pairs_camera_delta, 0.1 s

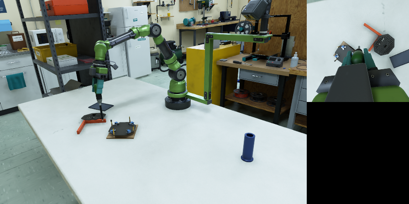R -292 -60 1145, -13 98 18, -68 -22 70, 36. Camera 590, -6 -92 -38

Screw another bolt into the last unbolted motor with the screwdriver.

position x=+28 y=+7 z=-37 rotation rx=+1.4 ry=-8.2 rz=-2.6 grip=-36
